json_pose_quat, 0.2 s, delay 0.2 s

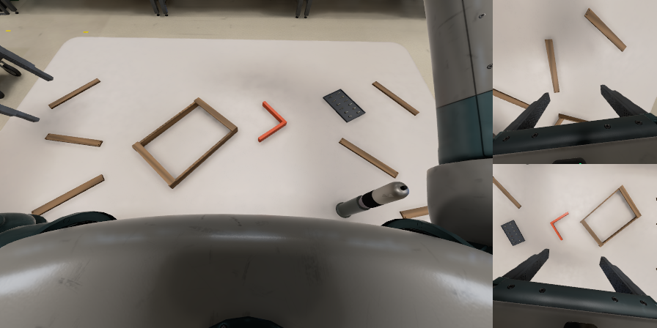R 617 30 374, 0 0 -100, 0 100 0, 128. L 502 626 168, 18 -25 -95, 98 -1 19, 128. Base. Camera 116 5 568, 42 1 -91, 2 -100 0
{"right": {"position": [0.617, 0.030, 0.374], "rotation": [0.001, 0.000, -1.000, 0.001], "gripper": 0.128}, "left": {"position": [0.502, 0.626, 0.168], "rotation": [0.156, 0.711, 0.685, -0.023], "gripper": 0.128}, "base": [0.000, 0.000, 0.000]}

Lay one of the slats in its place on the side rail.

{"right": {"position": [0.616, 0.030, 0.374]}, "left": {"position": [0.479, 0.675, 0.171], "rotation": [0.038, 0.747, 0.664, -0.004]}}
